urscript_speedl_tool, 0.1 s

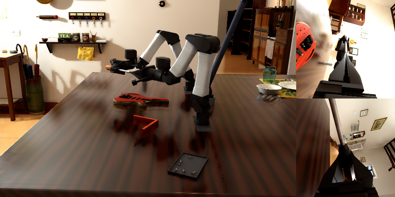R -186 314 1633, -63 -2 -78, 1 -100 2, 27. L -84 313 1538, -70 0 71, -2 -100 -3, 0. Camera 1262, 0 28 96, 100 -1 0

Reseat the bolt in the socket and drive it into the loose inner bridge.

speedl(in_tool([0.000, 0.000, 0.000, 0.00, 0.00, 0.00]), a=5) # right
rq_move(196) # right
speedl(in_tool([0.000, 0.000, 0.000, 0.00, 0.00, 0.00]), a=5) # left
rq_move(204) # left
